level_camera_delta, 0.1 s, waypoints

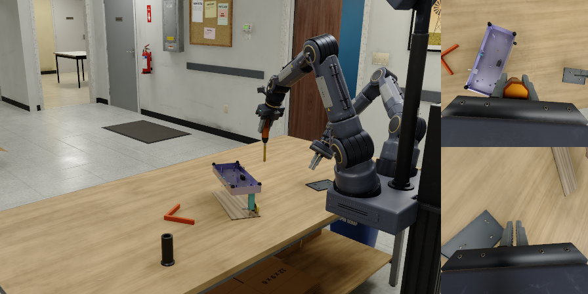R 450 684 2000, -50 82 -27, -86 -49 12, 6. L 188 447 1796, -21 91 36, 85 -1 52, 29. Base. Camera 793, 0 28 96, 100 -1 0

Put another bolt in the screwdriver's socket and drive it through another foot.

R508514497519480488502 L465503464499494501471 B500499500
